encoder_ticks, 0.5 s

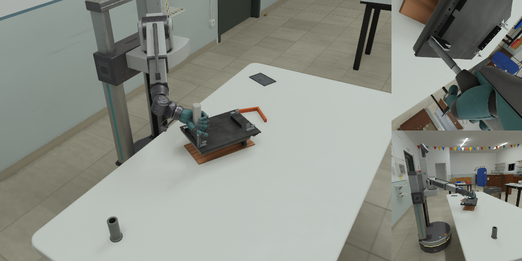R joints 50 79 161 69 -69 162, 661 -440 202, 95 -25 -17, 16 90 -41, 0, tips 36 65 101, 19 31 74, 6 29 74, -8 26 69, -21 27 69. Torso joints 675. Base. Camera 1379 -1503 1103, -49 66 -57, 82 56 -4
2615,2950,161,2838,1264,3897,0,36,65,101,19,31,74,6,29,74,-8,26,69,-21,27,69,675,0,0,2048

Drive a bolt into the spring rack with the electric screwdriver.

2614,2957,161,2831,1261,3905,0,34,71,98,20,30,64,5,29,72,-7,29,52,-18,28,53,675,0,0,2048
